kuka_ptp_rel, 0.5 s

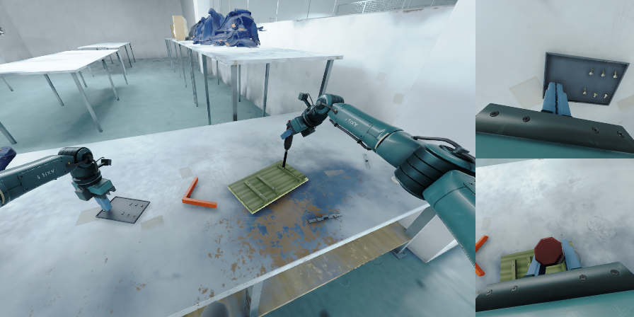R joints 82 32 -72 44 -91 57 -21, 739 -273 950, 57 31 -76, 48 -88 0, 30. L joints 80 41 -97 47 -87 75 -16, 585 409 783, 0 0 -100, -38 -93 0, 2. Torso joints 340. Base. Camera 117 -9 1285, 82 -8 -57, -10 -99 0

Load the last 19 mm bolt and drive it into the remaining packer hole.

R: PTP_REL {A1 -0.51, A2 -0.28, A3 0.02, A4 -0.52, A5 0.07, A6 -0.49, A7 -0.43}
R: GRIP(0.2)
L: PTP_REL {A1 -0.51, A2 3.48, A3 8.48, A4 7.81, A5 12.92, A6 1.07, A7 20.77}
L: GRIP(0.4)
